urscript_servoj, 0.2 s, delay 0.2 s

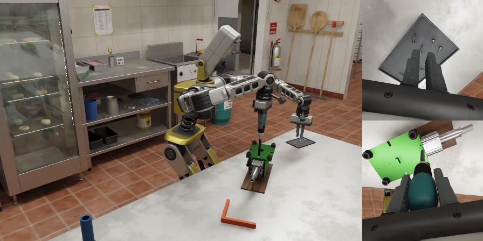R joints 116 49 -94 95 -71 103 -131, 440 -238 278, 0 0 -100, -1 -100 0, 35. L joints 90 41 -99 77 -88 81 124, 532 251 63, 1 0 -100, -100 3 -1, 11. Torso joints 328. Base. Camera 799 -1554 798, -47 81 -35, 86 51 -1
servoj([2.0245, 0.8489, -1.6443, 1.6645, -1.2451, 1.8047, -2.2863]) # right
rq_move(175) # right
servoj([1.5672, 0.7092, -1.7352, 1.3375, -1.5397, 1.4068, 2.1706]) # left
rq_move(230) # left
set_torso([0.328])
set_base([0.000, 0.000, 0.0000])

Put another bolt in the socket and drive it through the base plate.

servoj([2.0201, 0.8510, -1.6457, 1.6708, -1.2505, 1.7996, -2.2838]) # right
rq_move(197) # right
set_base([0.000, 0.000, -0.0001])
